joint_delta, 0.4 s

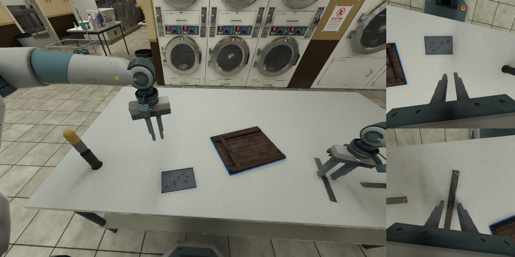R joints 66 82 -80 103 -96 78 -145, 473 -571 22, -1 0 -100, 23 97 0, 42. L joints 106 39 -103 118 -80 82 -83, 522 169 180, 0 0 -100, -34 94 0, 21. Torso joints 635. Base. Camera 137 2 604, 72 4 -70, 5 -100 0

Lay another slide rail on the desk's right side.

R515499478499498490502500 B500500500
